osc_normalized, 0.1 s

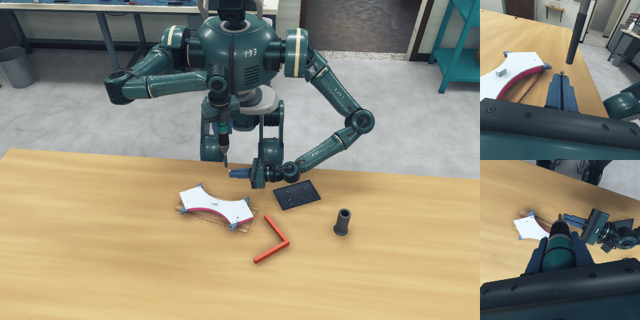R 333 -11 265, -1 0 -100, -48 88 1, 36. L 341 13 73, -3 -99 -15, -100 3 -3, 2. Base. Camera 1281 192 1123, -69 -11 -72, -12 99 -4

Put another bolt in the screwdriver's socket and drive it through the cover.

[0.000, 0.000, 0.000, 0.000, 0.000, 0.000, 0.52, -0.007, -0.015, 0.005, -0.015, 0.006, -0.003, 1.00, 0.000, 0.000, 0.000]
